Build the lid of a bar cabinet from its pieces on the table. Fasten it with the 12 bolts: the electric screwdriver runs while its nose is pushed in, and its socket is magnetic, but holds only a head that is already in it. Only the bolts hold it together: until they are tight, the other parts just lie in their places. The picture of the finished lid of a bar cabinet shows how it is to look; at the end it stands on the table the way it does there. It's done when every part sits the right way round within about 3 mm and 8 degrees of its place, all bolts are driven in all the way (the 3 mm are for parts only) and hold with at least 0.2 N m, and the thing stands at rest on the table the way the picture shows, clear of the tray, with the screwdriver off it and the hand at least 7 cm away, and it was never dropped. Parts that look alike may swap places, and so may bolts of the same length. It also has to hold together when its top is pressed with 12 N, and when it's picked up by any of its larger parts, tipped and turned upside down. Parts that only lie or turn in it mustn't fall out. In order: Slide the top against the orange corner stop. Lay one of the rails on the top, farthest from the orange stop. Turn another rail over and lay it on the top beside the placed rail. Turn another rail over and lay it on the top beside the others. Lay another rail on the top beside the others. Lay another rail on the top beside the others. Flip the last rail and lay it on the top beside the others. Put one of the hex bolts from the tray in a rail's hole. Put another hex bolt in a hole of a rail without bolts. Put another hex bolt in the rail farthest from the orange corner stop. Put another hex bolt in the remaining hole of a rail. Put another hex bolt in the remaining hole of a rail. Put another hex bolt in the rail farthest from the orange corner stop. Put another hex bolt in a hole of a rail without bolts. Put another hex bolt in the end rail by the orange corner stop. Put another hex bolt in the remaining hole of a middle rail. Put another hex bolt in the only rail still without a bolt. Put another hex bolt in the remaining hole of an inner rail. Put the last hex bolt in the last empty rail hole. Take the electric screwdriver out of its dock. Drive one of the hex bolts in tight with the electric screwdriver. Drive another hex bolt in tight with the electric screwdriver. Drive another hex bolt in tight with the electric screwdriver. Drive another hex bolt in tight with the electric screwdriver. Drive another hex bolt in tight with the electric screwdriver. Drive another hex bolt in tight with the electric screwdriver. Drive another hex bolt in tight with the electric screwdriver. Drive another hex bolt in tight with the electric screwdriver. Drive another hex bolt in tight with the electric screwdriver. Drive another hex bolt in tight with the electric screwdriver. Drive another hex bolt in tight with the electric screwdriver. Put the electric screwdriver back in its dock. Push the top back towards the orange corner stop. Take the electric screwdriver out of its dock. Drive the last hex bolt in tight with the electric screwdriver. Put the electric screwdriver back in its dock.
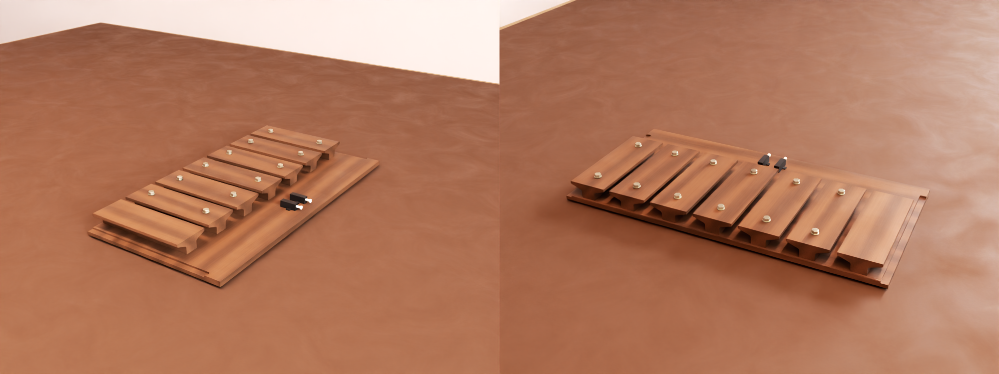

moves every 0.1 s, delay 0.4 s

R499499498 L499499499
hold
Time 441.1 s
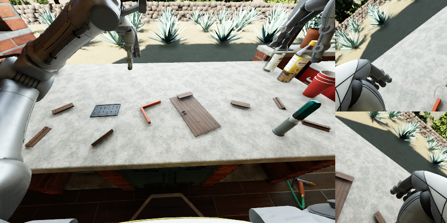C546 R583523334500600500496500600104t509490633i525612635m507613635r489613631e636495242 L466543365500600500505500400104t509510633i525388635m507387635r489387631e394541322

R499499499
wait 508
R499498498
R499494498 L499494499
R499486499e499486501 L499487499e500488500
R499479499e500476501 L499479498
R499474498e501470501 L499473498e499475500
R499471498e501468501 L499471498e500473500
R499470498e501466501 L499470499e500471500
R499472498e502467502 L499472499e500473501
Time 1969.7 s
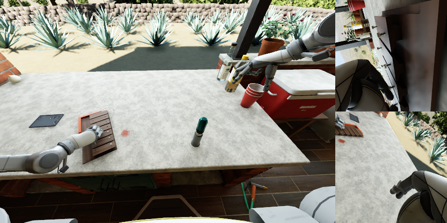C546 R587566356500600500421500562104t509490633i526612635m507612636r489543571e643509263 L397629338465545582408500461002t517463622i519436624m507453580r489456571e346537256

L488487498501489492500i500501500
L486490502501486490500t500499500
L485494504501485489500e500500504
L485496504502485489500
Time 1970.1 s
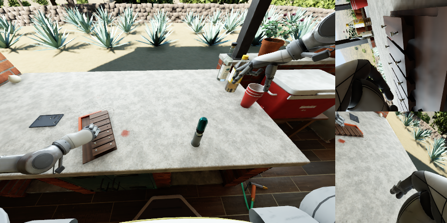C546 R587566356500600500421500561104t509490633i526612635m507612636r489543571e643509263 L395623336464545581409502458002t517463622i519436624m507453580r489456571e346534251

L485497504502485489500
L485498503501485489500
L486497504502484489500
L486497504502484489500
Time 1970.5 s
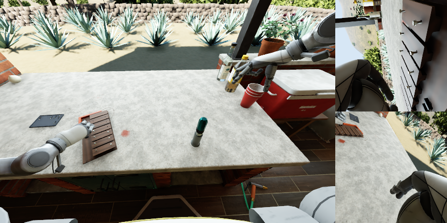C546 R587566356500600500421500562104t509490633i526612635m507612636r489543571e643509263 L389620337455551574420515442001t518462622i519437624m507453580r489456571e345533248

L485497504501485489500
L485497503501485490500
L486497503502484490500
L486497503502484489500
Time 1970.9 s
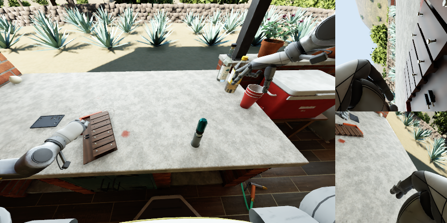C546 R587567356500600500421500561104t509490633i526612635m507612636r489543571e643509263 L382620339449558564440529426001t518462622i519437624m507453580r489456571e345534249

L485497503501485489500
L484497504501485489500
L484498505501485489500
L485498505501485490500e502498507
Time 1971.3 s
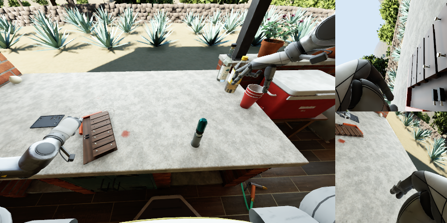C546 R587567356500600500421500562104t509490633i526612635m507612636r489543571e643509263 L376620340446566552464538415001t518462622i519437624m507453580r489456571e345535250

L485498504502484490500
L484498504502484489500
L484498504501485489500
L484498503501485489500
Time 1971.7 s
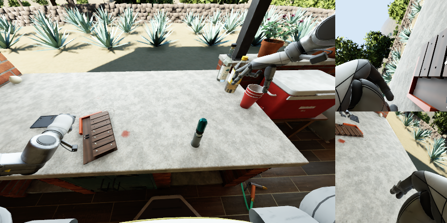C546 R587567356500600500421500562104t509490633i526612635m507612636r489543571e643509263 L369619342447575541492543410001t518462622i519437624m507453580r489456571e345535250

L484498503501485489500
L484499503501485490500t500499500i500501500
L483499504501484490500
L483499504501484489500
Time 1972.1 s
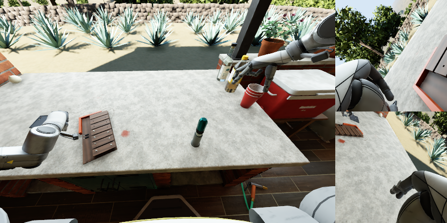C546 R587566356500600500421500562104t509490633i526612635m507612636r489543571e643509263 L362619344452583530520544412001t518462622i519437624m507453580r489456571e346533252

L483499504501485489500
L483499503501485490500
L483500503501485490500
L484500503502485489500
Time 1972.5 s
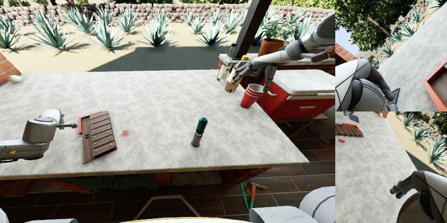C546 R587566356500600500421500562104t509490633i526612635m507612636r489543571e643509263 L356619345460589523543540419000t518462622i519437624m507453580r489456571e346532252

L484500503501485489500
L483500504501485489500e502496508
L483500504501485489500
L483500503501485490500
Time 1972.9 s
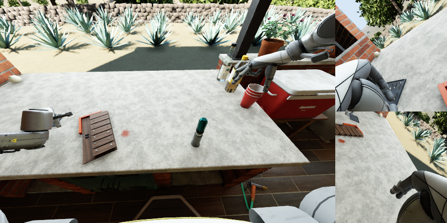C546 R587566356500600500421500562104t509490633i526612635m507612636r489543571e643509263 L347619347472595515570531435000t518461622i519437624m507453580r489456571e346531253

L484501502501485490500
L484501502501485489500
L484501503501485489500
L483502503501485490500
